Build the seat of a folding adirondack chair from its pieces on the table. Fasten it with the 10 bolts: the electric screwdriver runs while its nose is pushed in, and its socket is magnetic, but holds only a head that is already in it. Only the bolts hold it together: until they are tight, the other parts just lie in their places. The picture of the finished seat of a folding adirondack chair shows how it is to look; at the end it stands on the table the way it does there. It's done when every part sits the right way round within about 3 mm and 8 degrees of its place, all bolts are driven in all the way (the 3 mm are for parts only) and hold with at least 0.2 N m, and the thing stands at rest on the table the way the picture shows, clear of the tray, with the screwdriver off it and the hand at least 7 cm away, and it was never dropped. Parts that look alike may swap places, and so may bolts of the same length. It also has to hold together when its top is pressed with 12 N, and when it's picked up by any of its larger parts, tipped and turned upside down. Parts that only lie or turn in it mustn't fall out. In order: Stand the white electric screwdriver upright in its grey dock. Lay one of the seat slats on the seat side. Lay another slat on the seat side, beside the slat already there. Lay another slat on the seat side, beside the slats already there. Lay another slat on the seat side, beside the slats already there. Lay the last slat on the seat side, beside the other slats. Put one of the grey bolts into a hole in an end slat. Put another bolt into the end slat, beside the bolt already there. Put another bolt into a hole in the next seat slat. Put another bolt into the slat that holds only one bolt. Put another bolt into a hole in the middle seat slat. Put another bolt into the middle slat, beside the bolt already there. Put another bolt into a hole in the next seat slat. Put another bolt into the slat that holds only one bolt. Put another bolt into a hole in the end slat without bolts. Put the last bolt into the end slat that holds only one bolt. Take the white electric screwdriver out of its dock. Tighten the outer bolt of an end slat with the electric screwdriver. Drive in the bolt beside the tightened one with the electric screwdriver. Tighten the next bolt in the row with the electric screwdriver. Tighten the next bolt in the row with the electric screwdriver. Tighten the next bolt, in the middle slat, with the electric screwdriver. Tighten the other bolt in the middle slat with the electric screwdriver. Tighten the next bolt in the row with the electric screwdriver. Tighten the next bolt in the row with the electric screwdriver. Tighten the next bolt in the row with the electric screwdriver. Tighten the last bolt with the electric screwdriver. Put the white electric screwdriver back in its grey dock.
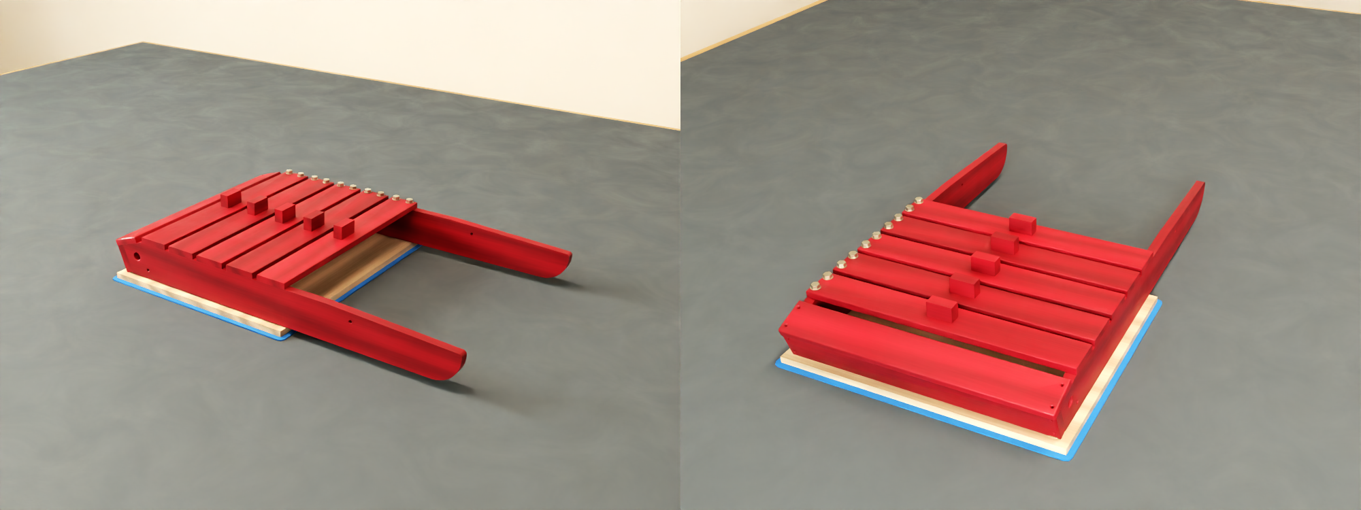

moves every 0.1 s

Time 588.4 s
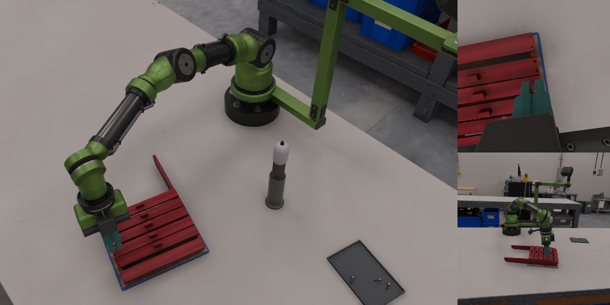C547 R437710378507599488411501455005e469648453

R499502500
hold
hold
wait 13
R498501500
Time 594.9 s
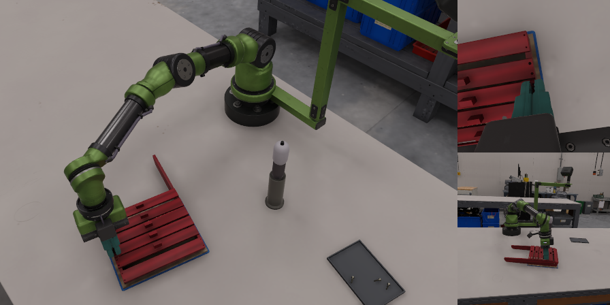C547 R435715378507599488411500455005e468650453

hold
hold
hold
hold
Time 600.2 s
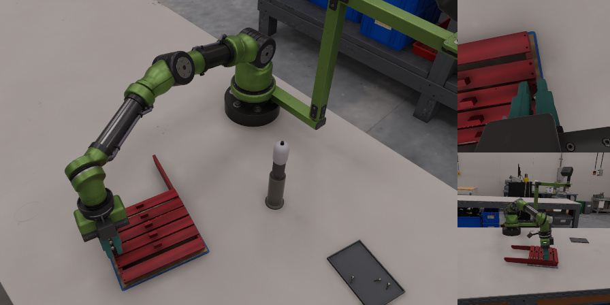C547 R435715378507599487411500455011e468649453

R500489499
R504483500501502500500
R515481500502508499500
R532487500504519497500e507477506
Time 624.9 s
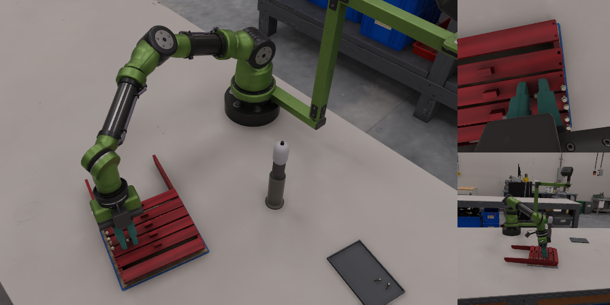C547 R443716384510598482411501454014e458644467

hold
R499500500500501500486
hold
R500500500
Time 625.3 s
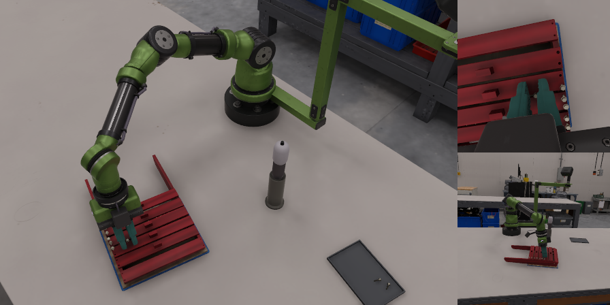C547 R442716384510598482411501455007e458644467

hold
hold
R500498499
R499494499
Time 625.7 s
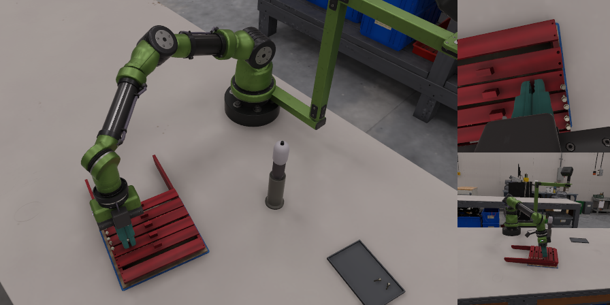C547 R442715384510598482411501455005e458644467

R499491500
R500490500
R500491500
R500492500
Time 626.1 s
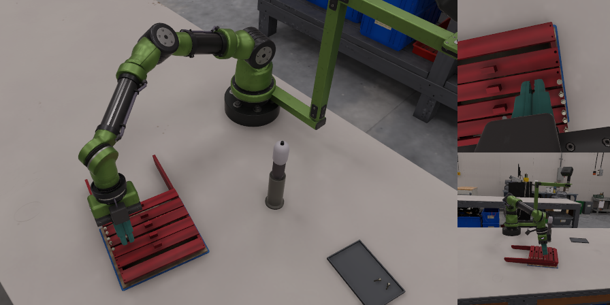C547 R442711383510598482411501455005e459642467

R495493493
R489495482
R489500480
R493504485
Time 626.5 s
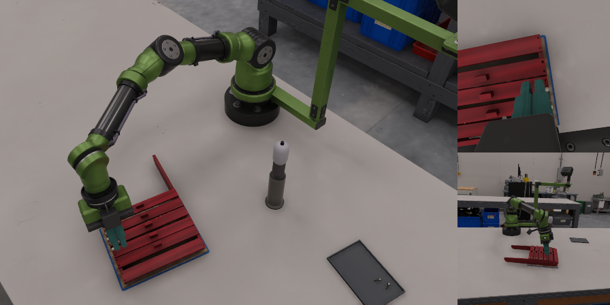C547 R439709378510598482411501455005e462647460

R496505492
hold
hold
hold
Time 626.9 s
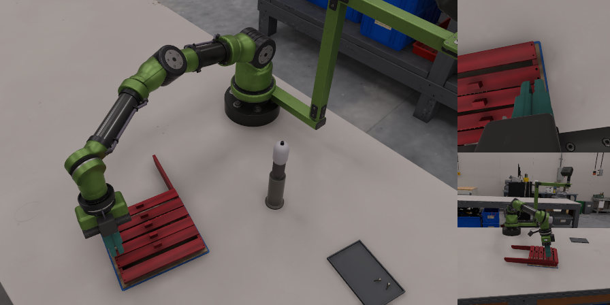C547 R438711376510598482411501455005e463650457

hold
hold
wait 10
R499500499501500501500
R497501497502500501500
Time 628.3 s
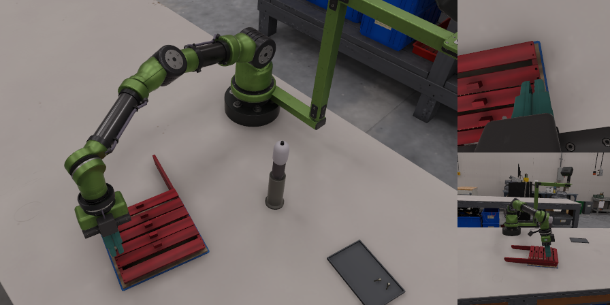C547 R438711376509598482411500455005e464650457

R497502496504499502500
R499502496
R500502498502500501500
R499502499
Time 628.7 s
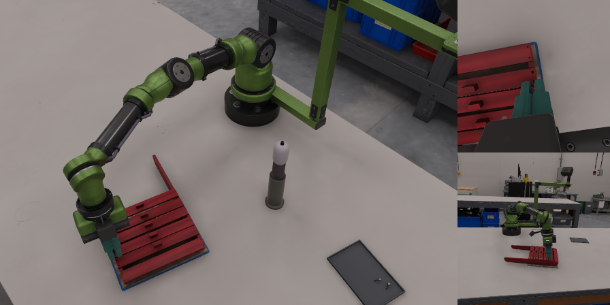C547 R437711374508599486411501455005e468655452

R499502500
R500502500
R500501500
R500501499
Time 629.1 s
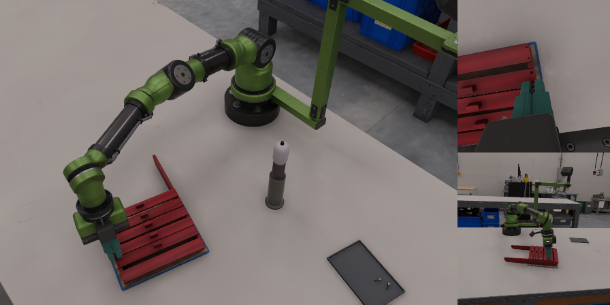C547 R437712374508599486411501455005e468655451

R500502499
hold
hold
R500501501
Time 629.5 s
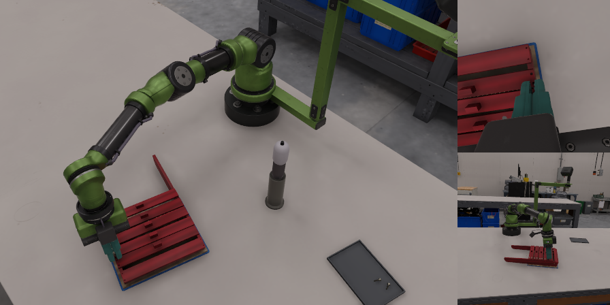C547 R437713374508599486411501455005e468656451

hold
R499502500
hold
hold
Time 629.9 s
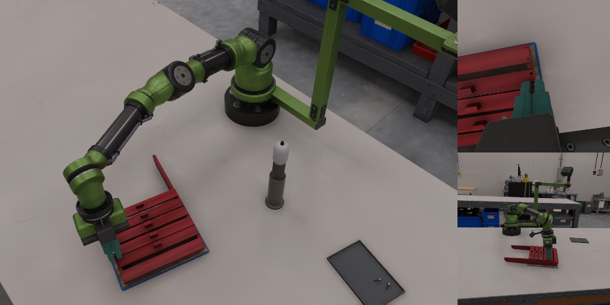C547 R437713374508599486411501455005e468656451

R500502501
hold
R501503501
hold
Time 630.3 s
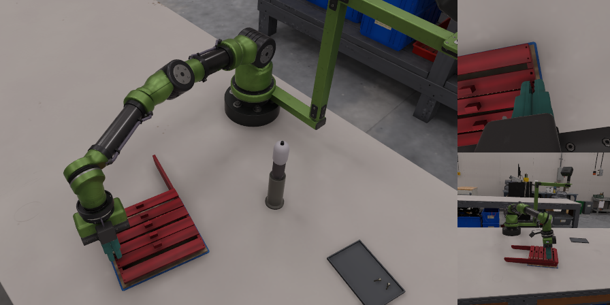C547 R437713374507599486411500455005e467655452

R501504501
hold
R501505501
R501506501
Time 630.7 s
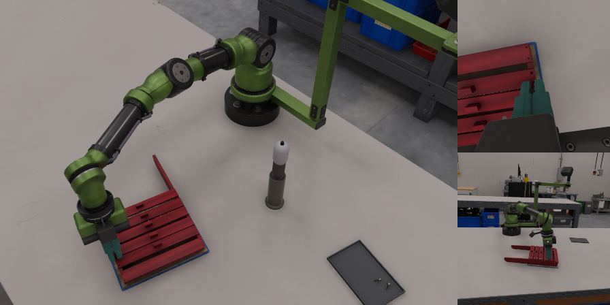C547 R437713374507599486411500455005e467655452

R501507500
R500500500500500500500
hold
hold
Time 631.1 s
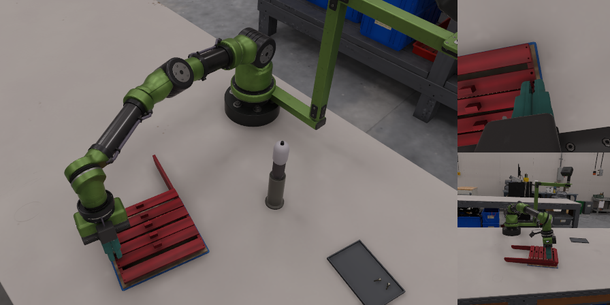C547 R437713374507599486411500455005e467655452

hold
hold
hold
hold
hold
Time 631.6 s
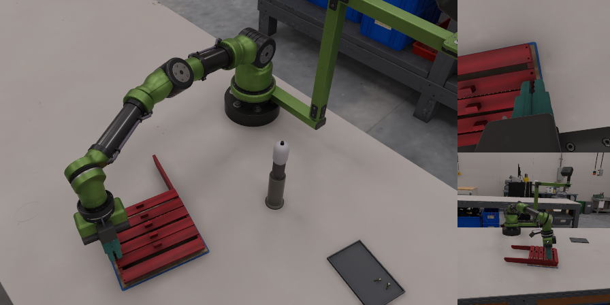C547 R437713374507599486411500455005e467655452

hold
hold
hold
hold
R501499501
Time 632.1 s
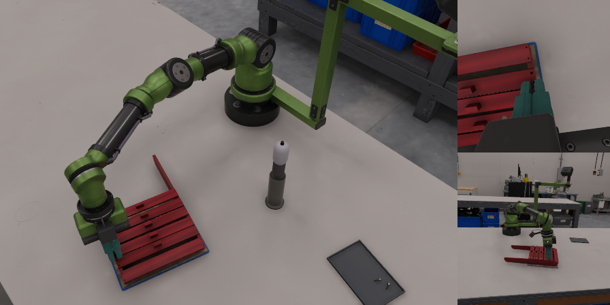C547 R437713374507599486411500455005e467655452

hold
hold
R501501500
hold
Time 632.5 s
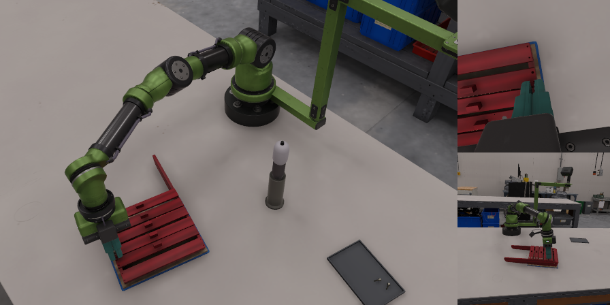C547 R437713375507599486411500455005e467654453

R500501500
R499501500
R499501499
R501501499
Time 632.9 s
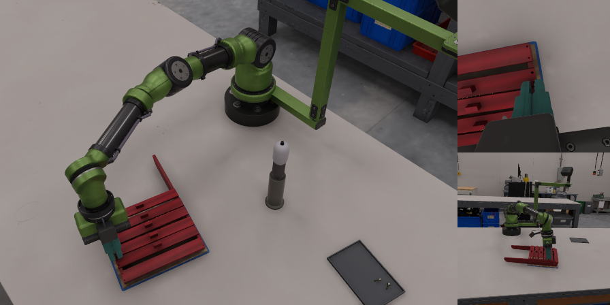C547 R437713375507599486411500455005e467654453

R501501500
hold
R499500501
R498500500
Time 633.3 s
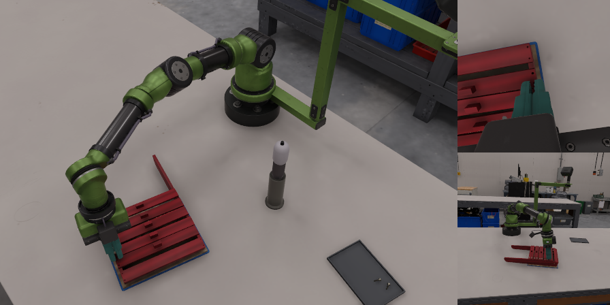C547 R437713375507599486411500455005e466654453

R499501499
hold
R500502500
hold
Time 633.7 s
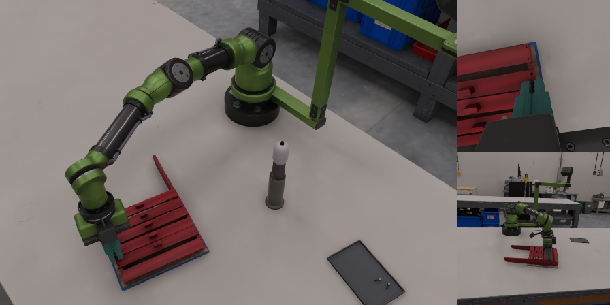C547 R437714374507599486411500455005e467655452

R500501500
R500502500
hold
R500502500
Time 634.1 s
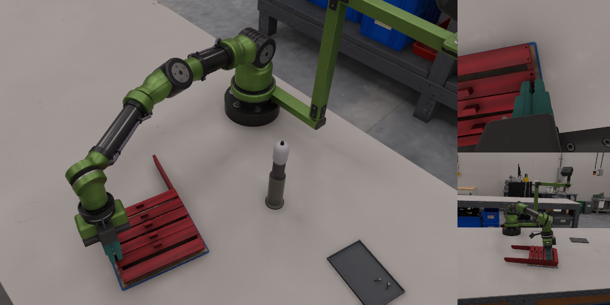C547 R437714374507599486411500455005e467655452

hold
hold
hold
R501501500
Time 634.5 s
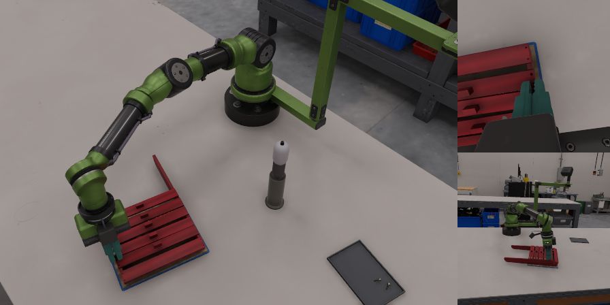C547 R437714374507599486411500455005e467655452

hold
R501502500
hold
R501502501
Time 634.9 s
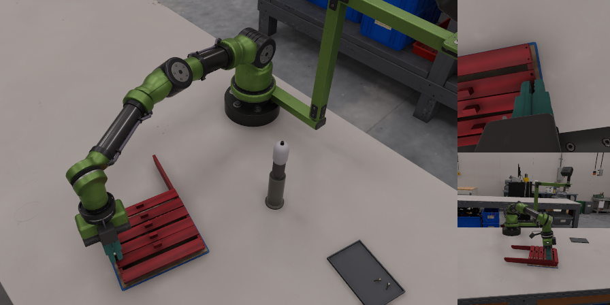C547 R437714374507599486411500455005e467655453

hold
R500501501
R500501500
hold
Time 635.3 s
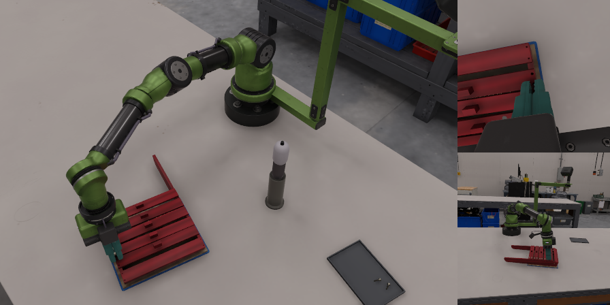C547 R437715375507599486411500455005e466654453

hold
R499500499
hold
hold
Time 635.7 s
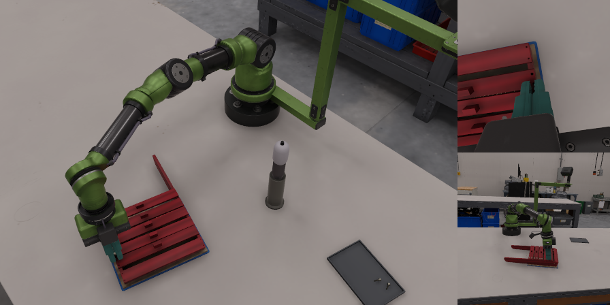C547 R437715375508599486411501455005e467655452

R500501499
hold
hold
hold
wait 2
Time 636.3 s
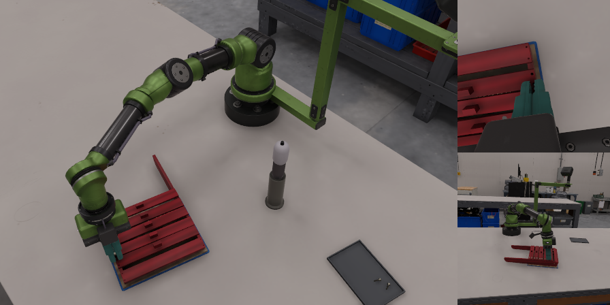C547 R437715375507599486411500455005e467655452

hold
hold
hold
hold
hold
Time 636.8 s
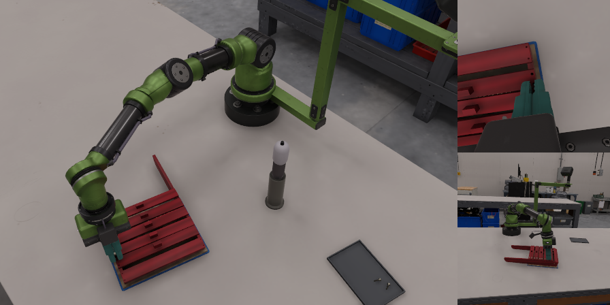C547 R437715375507599486411500455005e467655452

hold
hold
hold
hold
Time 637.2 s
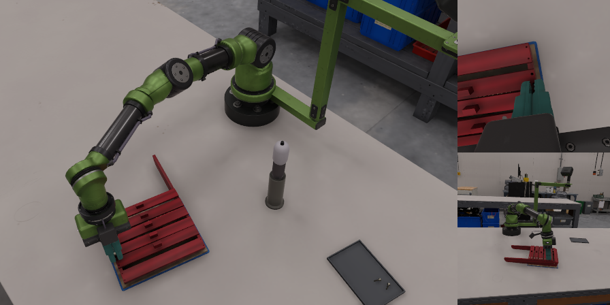C547 R437715375507599486411500455005e467655452

hold
hold
hold
hold
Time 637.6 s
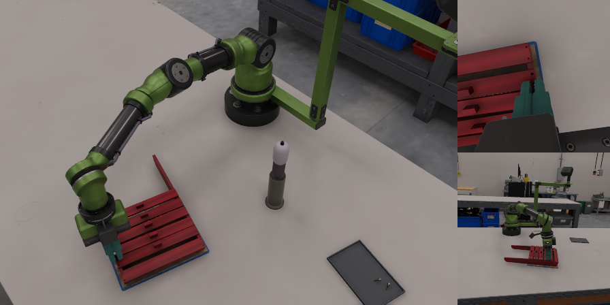C547 R437715375507599486411500455005e467655452

hold
hold
hold
hold
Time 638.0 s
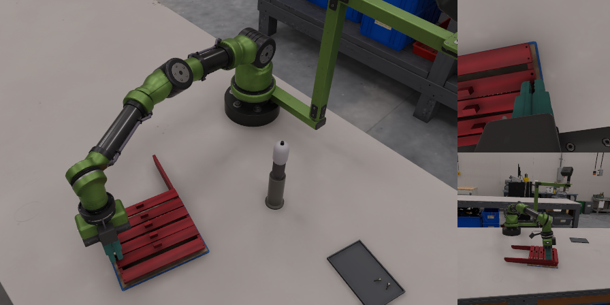C547 R437715375507599486411500455005e467655452

hold
hold
hold
hold
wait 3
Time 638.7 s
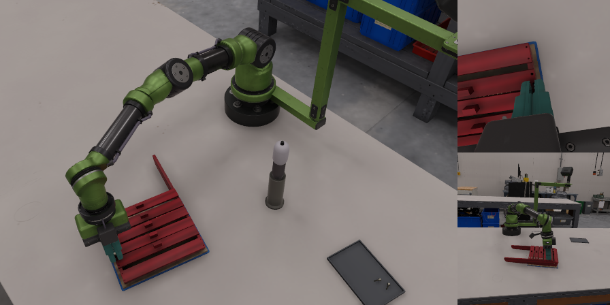C547 R437715375507599486411500455005e467655452

hold
hold
hold
hold
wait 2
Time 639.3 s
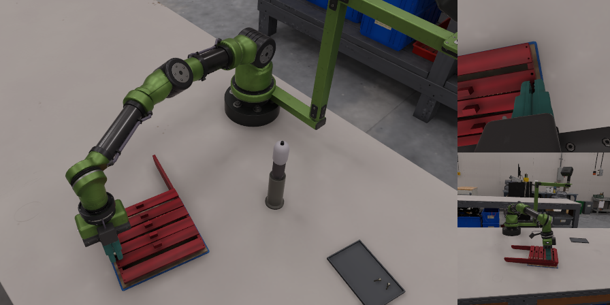C547 R437715375507599486411500455005e467655452

hold
hold
hold
hold
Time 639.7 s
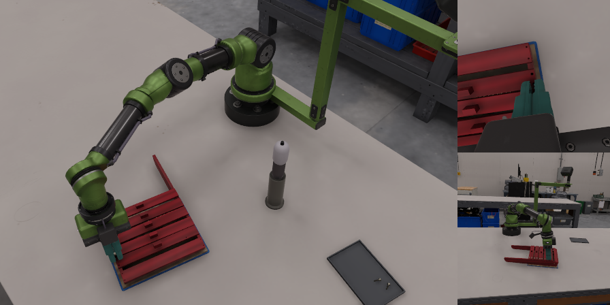C547 R437715375507599486411500455005e467655452

hold
hold
hold
hold
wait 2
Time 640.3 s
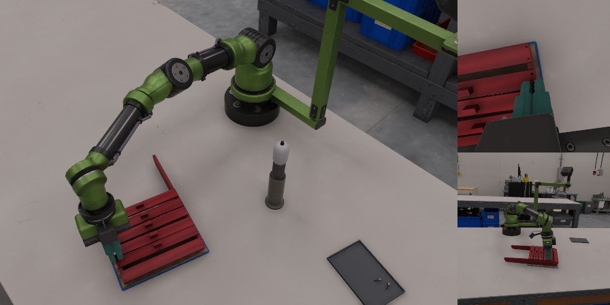C547 R437715375507599486411500455005e467655452

hold
hold
hold
hold
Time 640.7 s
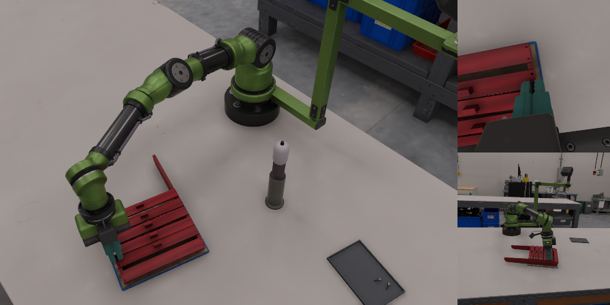C547 R437715375507599486411500455005e467655452

hold
hold
hold
hold
